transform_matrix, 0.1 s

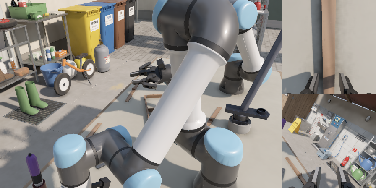R 448 192 1037, 84 54 -7, 49 -68 54, 30. L 400 706 800, 0 0 -100, -90 43 0, 36. Camera 72 1046 1454, 34 -82 -47, -93 -38 -2
right matrix: -0.244 0.489 0.837 0.448 0.491 -0.682 0.542 0.192 0.836 0.543 -0.074 1.037; gripper: 0.030
left matrix: -0.430 -0.903 -0.001 0.400 -0.903 0.430 -0.003 0.706 0.004 -0.001 -1.000 0.800; gripper: 0.036

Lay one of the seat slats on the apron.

right matrix: -0.244 0.489 0.837 0.448 0.491 -0.682 0.541 0.192 0.836 0.543 -0.074 1.038
left matrix: -0.430 -0.903 0.000 0.400 -0.903 0.430 -0.002 0.706 0.002 -0.001 -1.000 0.793; gripper: 0.000
